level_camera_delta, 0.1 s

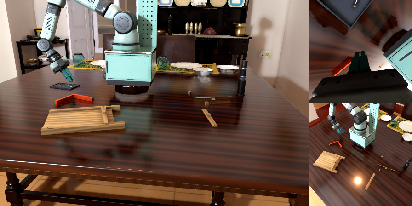R -463 353 1405, 59 80 -12, 66 -39 64, 6. Camera 429, 0 33 94, 100 -1 0

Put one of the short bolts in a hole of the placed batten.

R526493458519522499494
